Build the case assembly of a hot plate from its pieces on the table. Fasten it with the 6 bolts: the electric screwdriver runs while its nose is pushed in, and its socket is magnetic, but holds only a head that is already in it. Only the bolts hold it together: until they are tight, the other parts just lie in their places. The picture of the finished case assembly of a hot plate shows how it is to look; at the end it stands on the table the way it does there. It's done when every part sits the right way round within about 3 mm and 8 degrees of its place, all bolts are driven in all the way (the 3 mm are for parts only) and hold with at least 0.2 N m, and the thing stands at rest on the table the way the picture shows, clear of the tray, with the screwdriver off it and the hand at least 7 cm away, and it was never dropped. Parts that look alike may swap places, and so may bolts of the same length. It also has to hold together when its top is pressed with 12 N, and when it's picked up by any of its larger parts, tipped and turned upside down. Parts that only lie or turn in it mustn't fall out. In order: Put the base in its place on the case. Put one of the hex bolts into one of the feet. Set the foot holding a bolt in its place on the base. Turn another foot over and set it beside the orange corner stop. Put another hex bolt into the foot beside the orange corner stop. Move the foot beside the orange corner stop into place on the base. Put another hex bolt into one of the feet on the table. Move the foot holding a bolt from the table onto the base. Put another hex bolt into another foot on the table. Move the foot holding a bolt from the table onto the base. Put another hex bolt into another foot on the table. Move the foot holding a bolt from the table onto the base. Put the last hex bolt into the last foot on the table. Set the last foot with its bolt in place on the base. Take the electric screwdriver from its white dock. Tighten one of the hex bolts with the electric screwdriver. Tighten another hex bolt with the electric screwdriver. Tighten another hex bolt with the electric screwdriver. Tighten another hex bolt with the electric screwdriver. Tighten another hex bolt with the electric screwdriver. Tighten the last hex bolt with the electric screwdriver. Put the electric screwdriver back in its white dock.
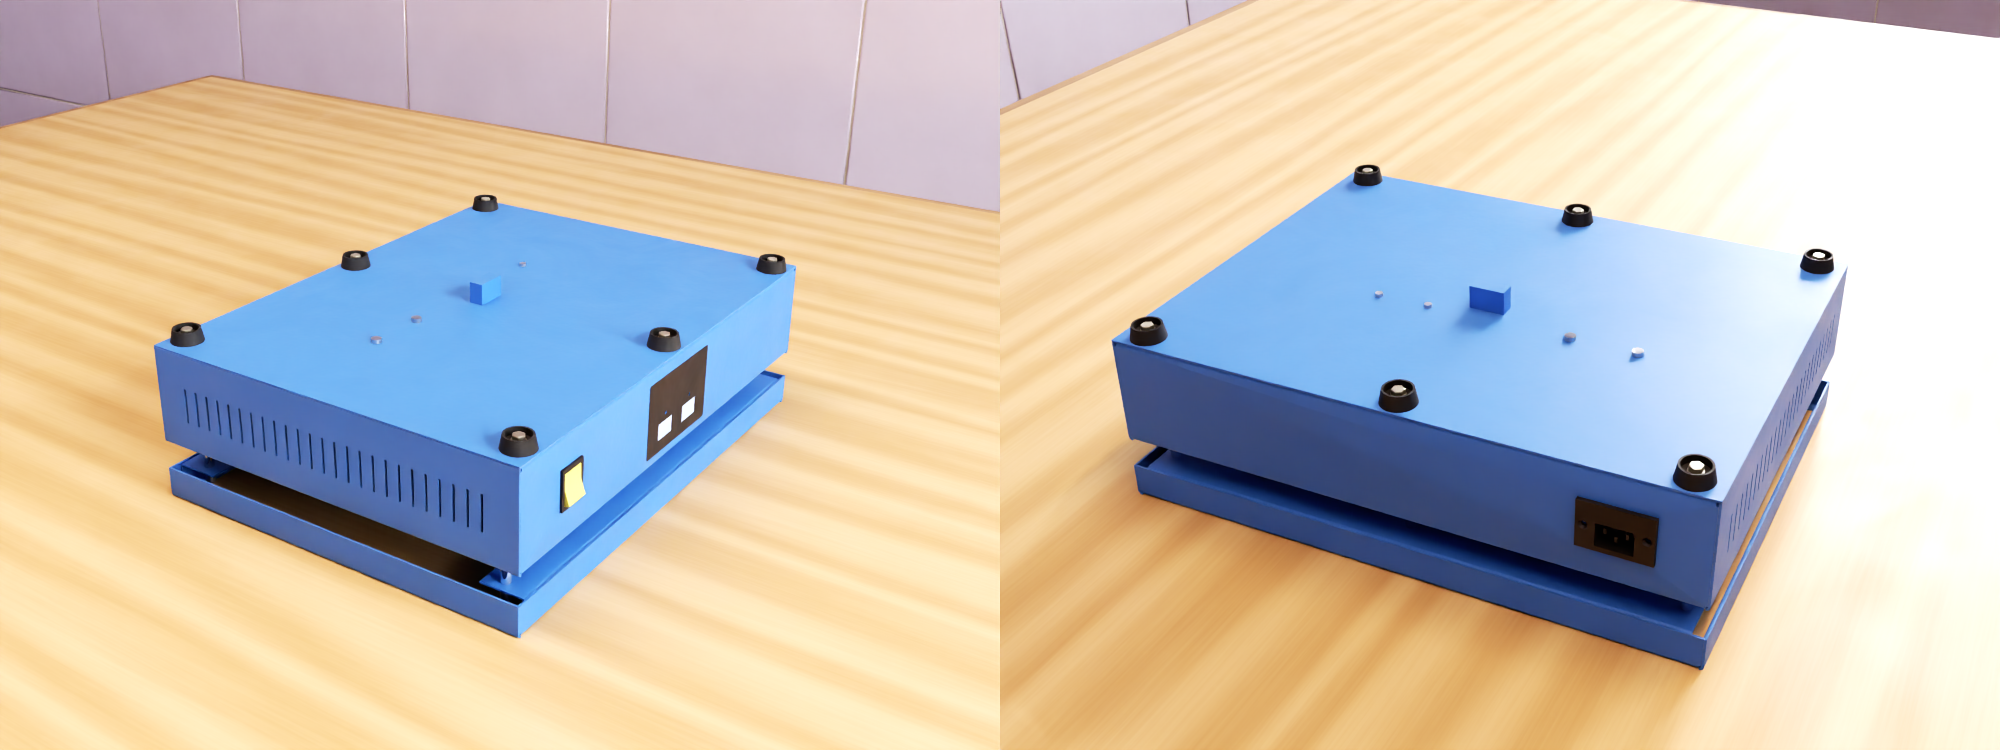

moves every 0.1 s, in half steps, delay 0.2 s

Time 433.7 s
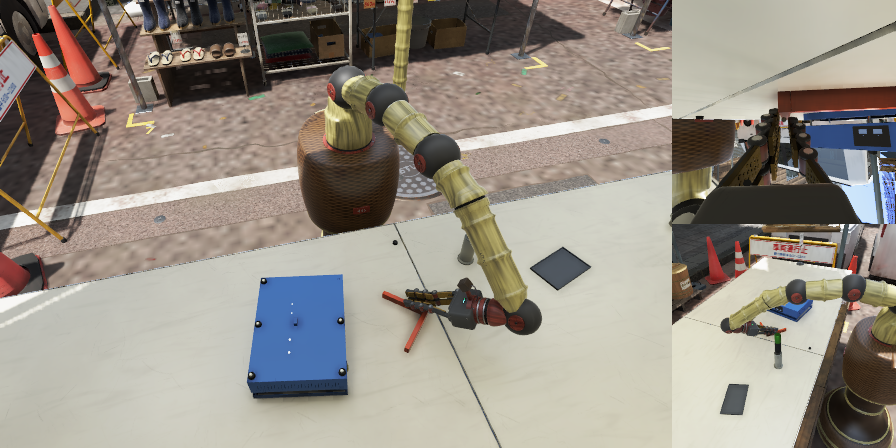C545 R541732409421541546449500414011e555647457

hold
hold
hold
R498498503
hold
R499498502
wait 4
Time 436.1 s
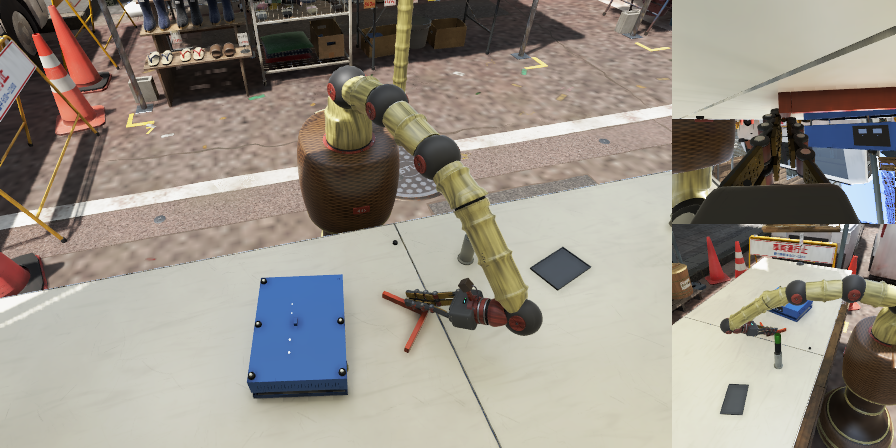C545 R541732409421541546449499414006e555648457

hold
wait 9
R496490502
R498480503
R499464516496500495500
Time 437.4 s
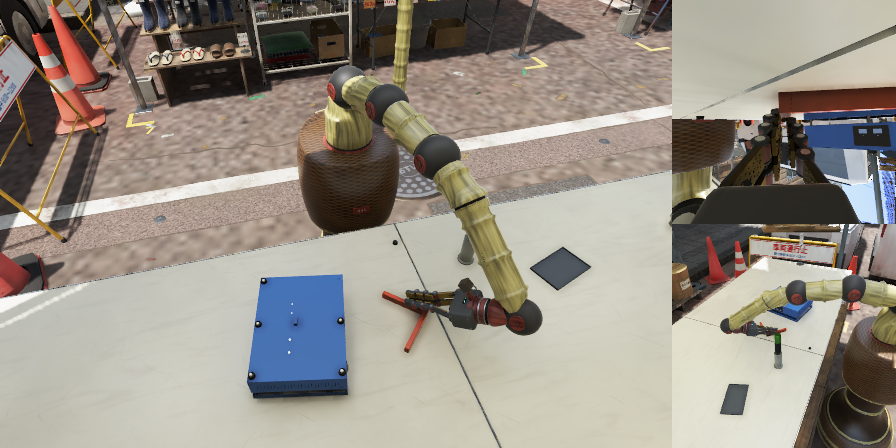C545 R541732409421541546449499414006e555648457

R500454532494500488500
R500462553488500479500e498370520
R501484573483500471500
R501498586479500466500
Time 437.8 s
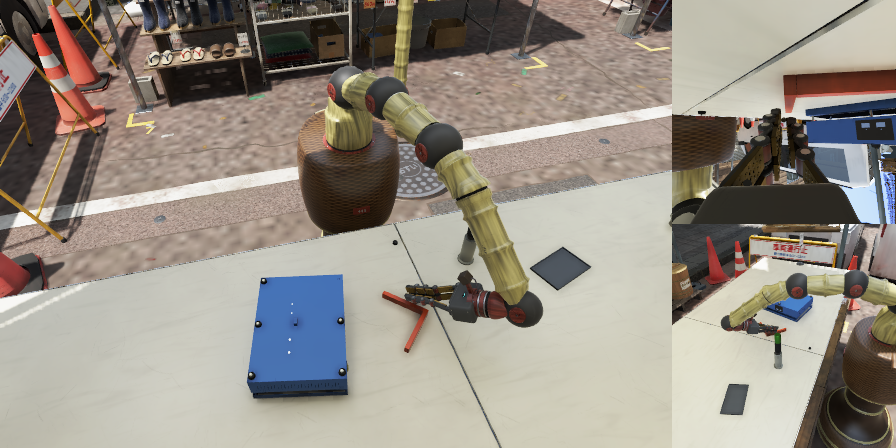C545 R541727412422544545449499414006e555637458

R501508598479502464500
R500502602480502462500
R499502607480502459500
R497506610478502458500e465380568
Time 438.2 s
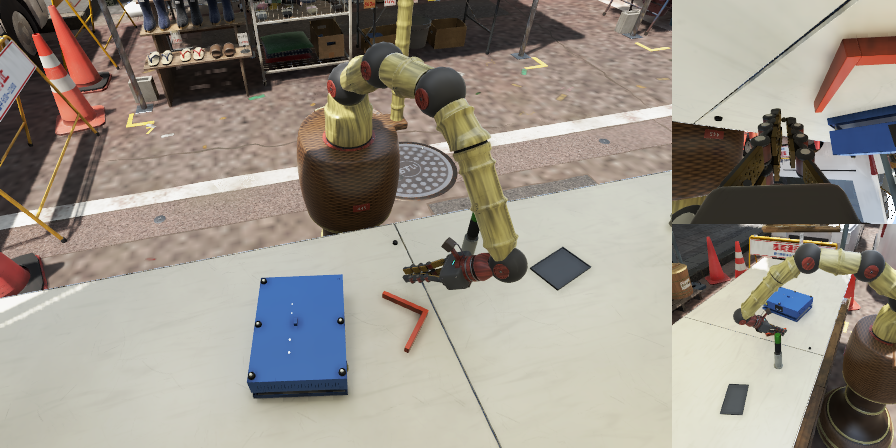C545 R542727431435567536450498414006e551600470

R496508611478502461500
R497506607479500464500
R497510595484500467500
R495506577486502471500
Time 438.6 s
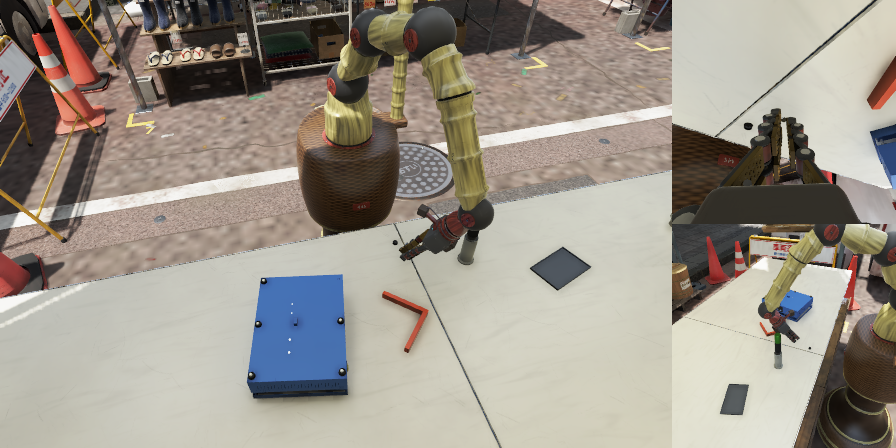C545 R542729452456586524449498414006e544578485

R495508550490502479500
R496508527495500487500
R499504509497500493500
hold
